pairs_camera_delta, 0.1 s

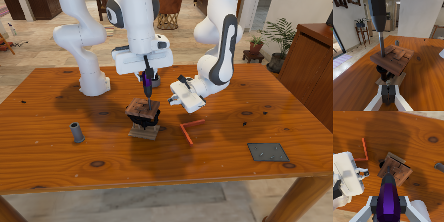R -74 -127 722, 4 75 66, -97 20 -17, 32. L 23 -43 875, -91 39 -16, -38 -58 72, 2. Camera 669, 1 -78 -63

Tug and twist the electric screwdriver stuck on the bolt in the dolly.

R: position x=+0 y=-1 z=-1 rotation rx=+0.2 ry=+0.0 rz=+0.1 grip=-10 | L: position x=+0 y=+0 z=+0 grip=-2
